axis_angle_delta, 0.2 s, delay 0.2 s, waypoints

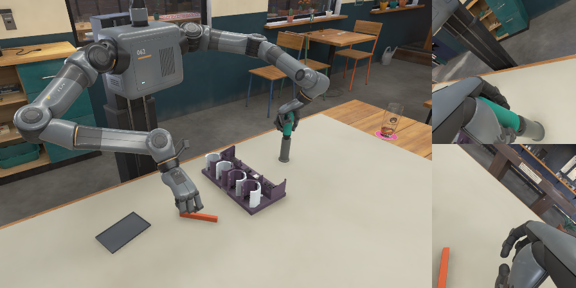R 541 -260 113, 0 0 -100, 98 -18 0, 2, tips 18 33 107, 25 60 109, 6 44 74, -13 40 66. L 546 316 158, 12 -1 -99, 90 42 10, 28, tips 17 -25 123, 26 -70 124, 6 -69 124, -14 -43 56. Base. Camera 1042 -695 731, -57 64 -51, 75 66 -1

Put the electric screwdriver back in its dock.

right position: 0.0 0.0 0.0; gripper: 0.2; thumb: 0.0 0.0 0.0; index: 0.0 0.0 0.0; middle: 0.0 0.0 -0.1; ring: 0.0 0.0 0.0
left position: -0.1 0.0 0.2; rotation: -0.40 0.90 0.17 0.1; gripper: 3.2; thumb: 0.0 0.3 0.0; index: 0.0 -0.3 0.0; middle: 0.0 -0.3 0.0; ring: 0.0 0.1 0.1
base: 0.0 0.0 0.0
